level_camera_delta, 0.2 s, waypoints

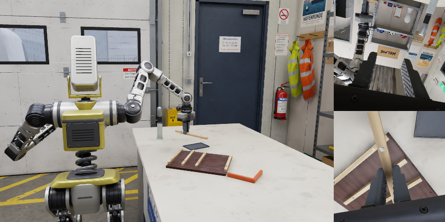R 115 405 1558, 0 100 0, 72 0 69, 11. L -451 337 1612, 98 -1 19, -19 0 98, 40. Base. Camera 1301, 0 17 98, 100 0 0

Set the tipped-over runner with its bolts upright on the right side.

R523508486500518500489 L458496499500500500500
